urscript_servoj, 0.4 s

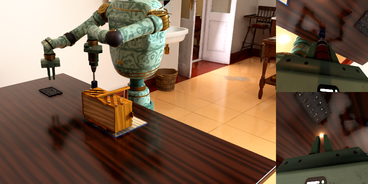R joints 53 32 -50 85 96 -122 16, 514 -228 133, 0 0 -100, -90 43 0, 14. L joints 83 -3 -93 105 -138 111 87, 295 -86 211, 1 0 -100, 26 -97 0, 35. Torso joints 370. Base. Camera 1432 1478 757, -65 -67 -36, -72 70 1
servoj([0.9270, 0.5510, -0.8769, 1.4804, 1.6681, -2.1286, 0.2715]) # right
rq_move(223) # right
servoj([1.4553, -0.0565, -1.6288, 1.8281, -2.4168, 1.9297, 1.5266]) # left
rq_move(173) # left
set_torso([0.370])
set_base([0.000, 0.000, 0.0000])

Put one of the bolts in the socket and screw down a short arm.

servoj([0.8650, 0.5996, -0.8500, 1.4240, 1.5826, -2.0057, 0.5447]) # right
rq_move(230) # right
servoj([1.5226, -0.0364, -1.5881, 1.8533, -2.3547, 1.9540, 1.4472]) # left
rq_move(196) # left
